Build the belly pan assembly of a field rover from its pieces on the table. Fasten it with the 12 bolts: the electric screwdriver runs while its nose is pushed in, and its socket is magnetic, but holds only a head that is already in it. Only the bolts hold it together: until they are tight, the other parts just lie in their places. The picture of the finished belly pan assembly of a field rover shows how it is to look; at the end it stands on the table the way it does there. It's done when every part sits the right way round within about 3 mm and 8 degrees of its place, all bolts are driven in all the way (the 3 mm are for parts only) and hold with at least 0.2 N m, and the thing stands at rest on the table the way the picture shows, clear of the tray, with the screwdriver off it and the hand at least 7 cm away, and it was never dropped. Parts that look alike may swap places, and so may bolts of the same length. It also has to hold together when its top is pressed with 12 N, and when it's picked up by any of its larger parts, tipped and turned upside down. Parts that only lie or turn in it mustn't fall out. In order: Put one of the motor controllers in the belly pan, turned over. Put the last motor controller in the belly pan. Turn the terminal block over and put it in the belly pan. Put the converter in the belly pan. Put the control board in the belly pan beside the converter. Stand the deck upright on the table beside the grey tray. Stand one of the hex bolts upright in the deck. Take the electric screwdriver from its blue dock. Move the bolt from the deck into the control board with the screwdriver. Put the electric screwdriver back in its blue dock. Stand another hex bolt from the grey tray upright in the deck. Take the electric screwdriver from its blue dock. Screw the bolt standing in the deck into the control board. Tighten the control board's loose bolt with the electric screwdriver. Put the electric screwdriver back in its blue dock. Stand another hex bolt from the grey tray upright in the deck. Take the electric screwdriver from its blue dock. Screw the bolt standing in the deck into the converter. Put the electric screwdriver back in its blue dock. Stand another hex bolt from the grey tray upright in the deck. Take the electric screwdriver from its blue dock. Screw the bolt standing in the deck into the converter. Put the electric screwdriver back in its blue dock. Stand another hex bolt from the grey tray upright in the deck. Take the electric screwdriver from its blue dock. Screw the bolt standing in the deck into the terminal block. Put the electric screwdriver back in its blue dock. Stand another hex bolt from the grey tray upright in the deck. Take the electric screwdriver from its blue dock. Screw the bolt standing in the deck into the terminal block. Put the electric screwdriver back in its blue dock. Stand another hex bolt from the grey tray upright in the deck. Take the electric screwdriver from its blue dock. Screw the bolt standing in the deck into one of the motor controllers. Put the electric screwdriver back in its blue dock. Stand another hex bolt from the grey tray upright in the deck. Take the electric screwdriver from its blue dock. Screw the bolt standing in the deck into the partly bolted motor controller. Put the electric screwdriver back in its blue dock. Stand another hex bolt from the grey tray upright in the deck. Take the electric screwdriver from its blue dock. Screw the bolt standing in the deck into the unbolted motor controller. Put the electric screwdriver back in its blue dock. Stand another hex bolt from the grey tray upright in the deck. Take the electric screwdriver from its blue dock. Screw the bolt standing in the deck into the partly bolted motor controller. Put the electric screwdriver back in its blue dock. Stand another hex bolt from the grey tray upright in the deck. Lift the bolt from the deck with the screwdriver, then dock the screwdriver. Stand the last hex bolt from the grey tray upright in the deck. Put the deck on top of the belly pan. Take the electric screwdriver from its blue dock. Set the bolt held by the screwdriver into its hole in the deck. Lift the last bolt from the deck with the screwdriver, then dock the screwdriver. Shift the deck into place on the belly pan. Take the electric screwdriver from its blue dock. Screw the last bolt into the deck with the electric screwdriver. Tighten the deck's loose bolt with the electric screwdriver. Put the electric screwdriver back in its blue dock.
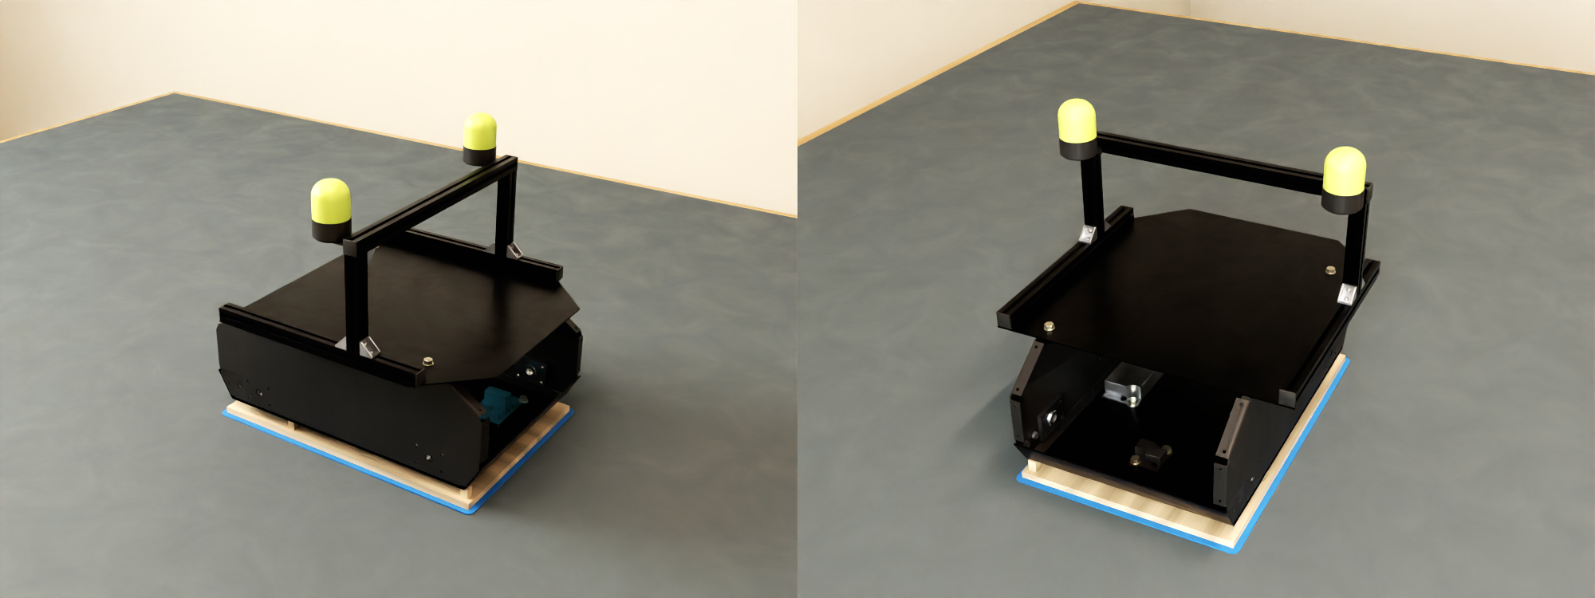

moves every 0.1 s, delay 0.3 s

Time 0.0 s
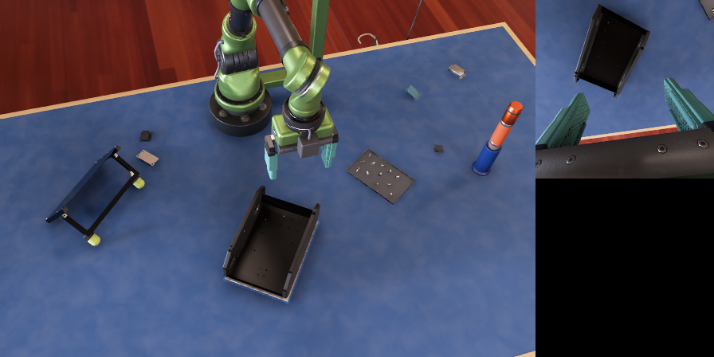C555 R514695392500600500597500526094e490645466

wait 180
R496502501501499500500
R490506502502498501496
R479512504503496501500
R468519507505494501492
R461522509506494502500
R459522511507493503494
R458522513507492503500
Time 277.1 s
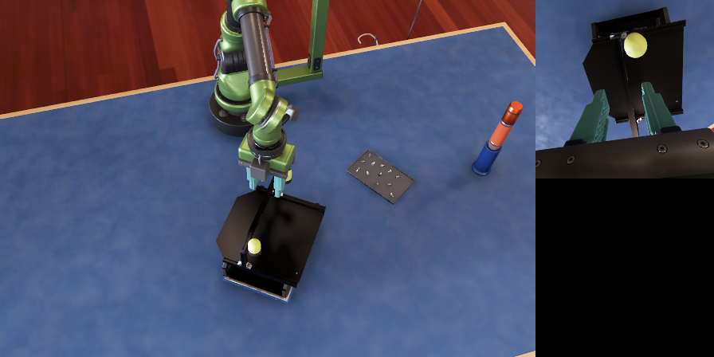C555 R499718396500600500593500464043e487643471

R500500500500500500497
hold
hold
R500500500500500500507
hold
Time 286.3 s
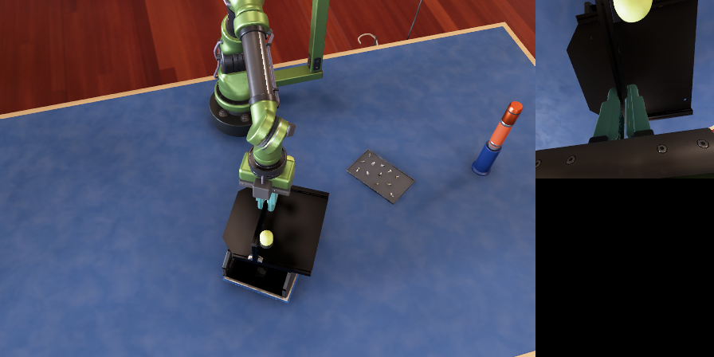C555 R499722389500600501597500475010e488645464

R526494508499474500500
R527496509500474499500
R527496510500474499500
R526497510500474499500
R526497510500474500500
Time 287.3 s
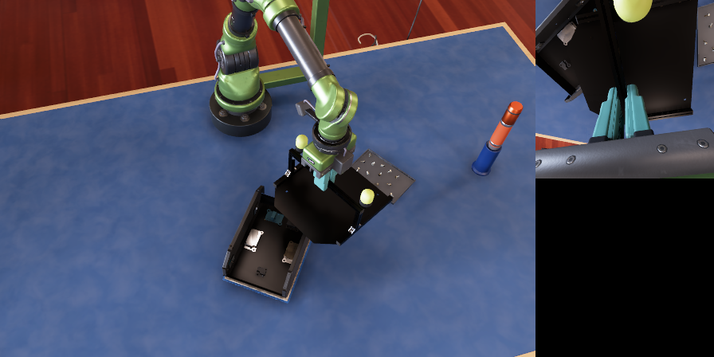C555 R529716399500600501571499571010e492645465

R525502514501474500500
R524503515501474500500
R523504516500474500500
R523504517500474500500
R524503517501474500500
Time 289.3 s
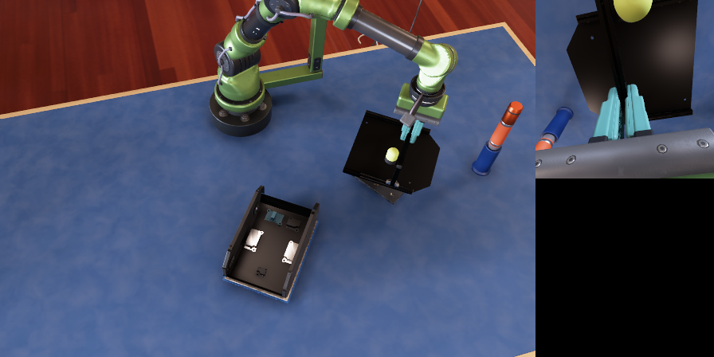C555 R579728438498600500405498532010e509652462

R516515525500474501500
R516515525500474500500
R515516525500474500500
R514517525500474500500
R513517525500475500500
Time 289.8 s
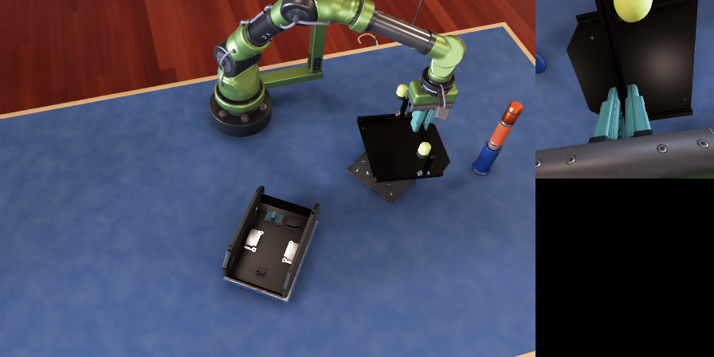C555 R589735452497600499402497482010e517656462

R512516524500477500500
R510513520500481500500
R507509515500486500500
R503506508500492500500
R501502503
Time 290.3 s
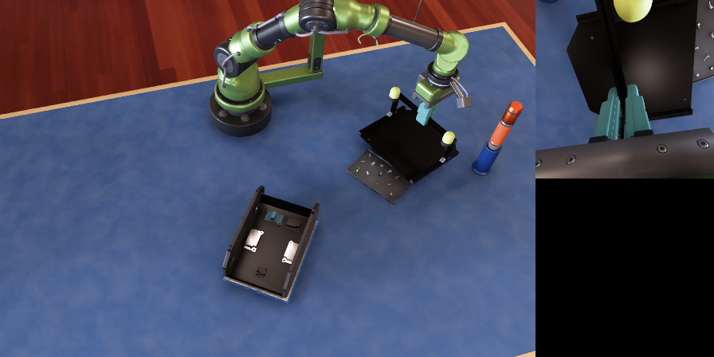C555 R596744464498600498419497441010e525661462

hold
R500499500500500501500
hold
R500500500500500500500
hold
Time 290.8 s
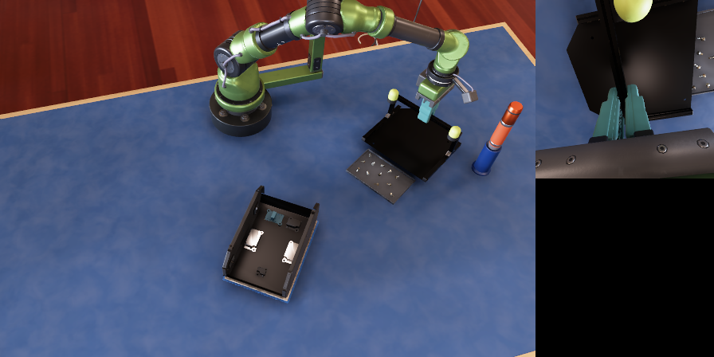C555 R599748470498600497431497427010e528663462

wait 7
R500499500
hold
hold
hold
hold
hold
hold
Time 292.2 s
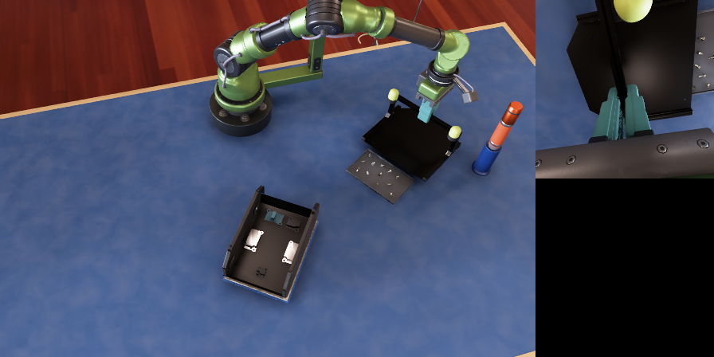C555 R599748470498600497431497427010e528663462

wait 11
R500503499
R500508499
R500509500500499500500
R501507500
R500505500
R500503500
R500502500
hold
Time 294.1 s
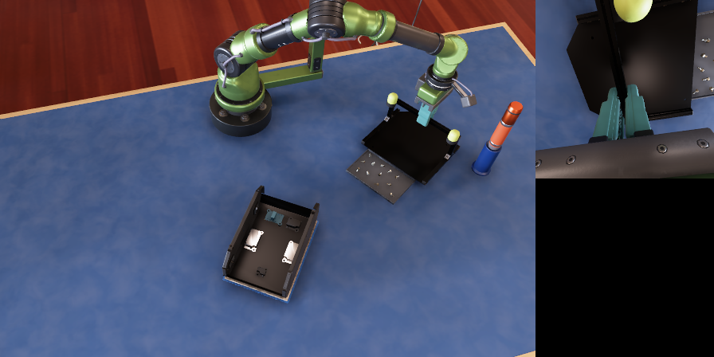C555 R599751470498600498432497427010e529664462

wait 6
R500500500500500500520
hold
hold
hold
hold
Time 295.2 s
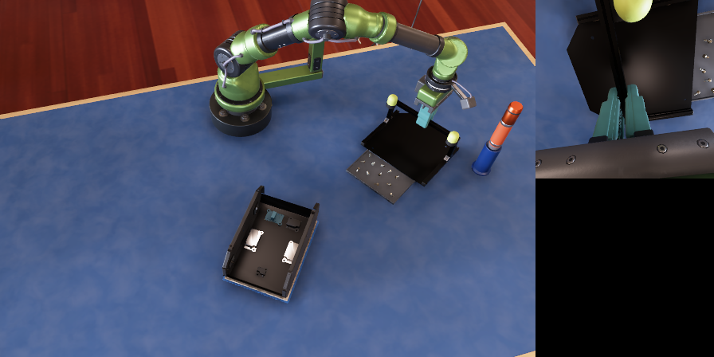C555 R599752470498600498432497427010e529665462

hold
R500499500
R500492500
R501484499
R506480494
R512480489
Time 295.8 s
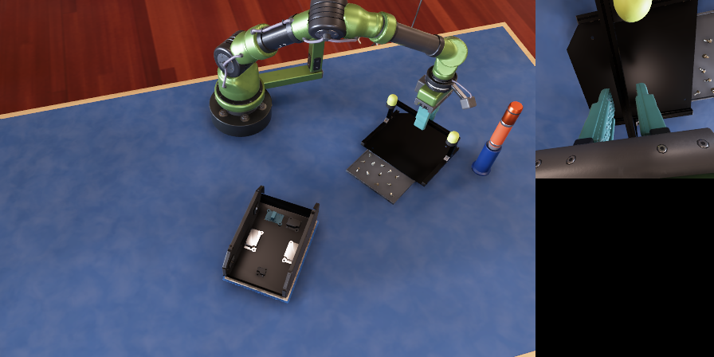C555 R599752470498600497432496427030e529665462

R514484487
R513488487
R508494492
hold
hold
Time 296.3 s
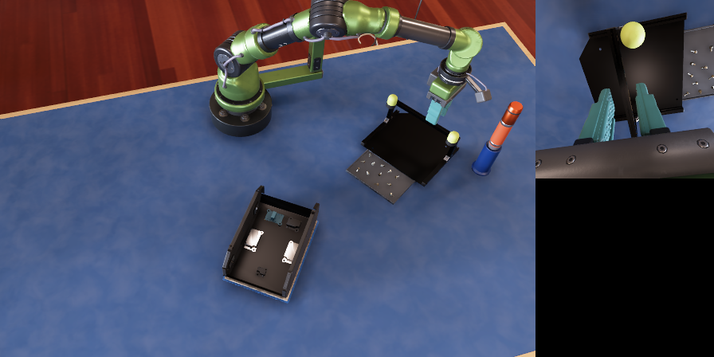C555 R604742465498600498432497427030e530665462

hold
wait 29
R498500499500502500506
R493502495500507500500
R487506490500513499519
R478510485500520499500
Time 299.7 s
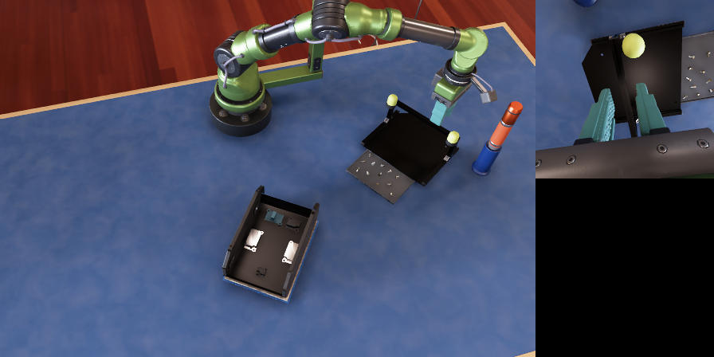C555 R605741464498600498432497427030e531666462

R471512481501526500513
R468512479501529500500
R467511479500529499514
R468512479500529499500
R469513479500529499513
